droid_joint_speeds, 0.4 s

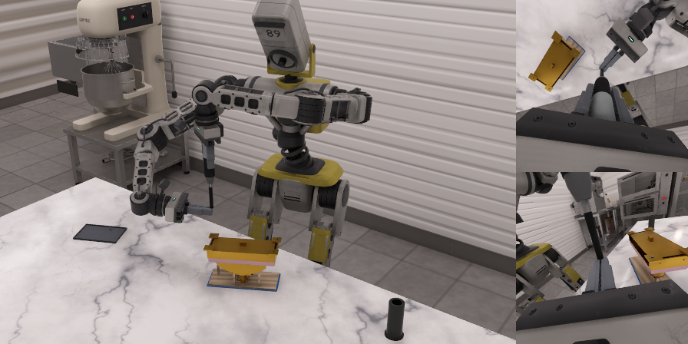R joints 53 46 -76 73 -23 79 -110, 413 -119 148, -30 95 -9, 95 31 0, 1. L joints 105 -7 -86 70 -77 97 33, 410 -111 308, 0 1 -100, -71 -71 -1, 31. Torso joints 410. Base. Camera 1891 715 1031, -83 -38 -41, -41 91 -2

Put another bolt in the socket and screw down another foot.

[0.00, 0.00, 0.00, 0.00, 0.00, 0.00, 0.00, 0.85, 0.00, 0.00, 0.00, 0.00, 0.00, 0.00, 0.00, 0.81, 0.000, 0.000, 0.000, 0.000]
